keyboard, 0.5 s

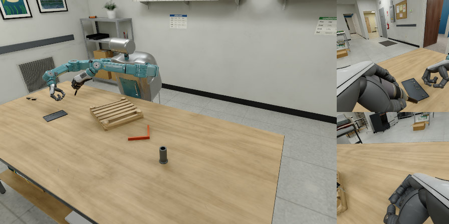R -813 658 1414, 78 62 -4, -29 30 -91, 0, tips 18 37 106, 19 57 108, 7 43 71. L -641 528 1339, -45 82 36, 67 5 74, 25, tips 20 -27 123, 23 -67 124, 6 -67 124. Base. Camera 761, -1 49 87, 100 2 0

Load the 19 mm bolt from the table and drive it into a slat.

R> a51 f34 s30 i1 e15 j27 thumb 0 -1 0 index 0 2 0 middle 0 0 1 L> d79 r1 s70 k10 e2 l15 x15
